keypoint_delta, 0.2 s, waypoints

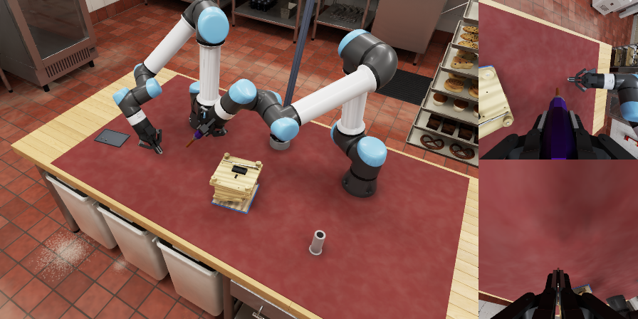R -350 1061 1156, 47 84 -28, 67 -14 73, 2. L -117 827 1017, -51 80 31, -69 -60 41, 30. Camera 1143, 1 70 72, 100 -2 0

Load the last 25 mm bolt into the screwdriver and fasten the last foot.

R530507479518486493509490489 L496552495494488503476482513
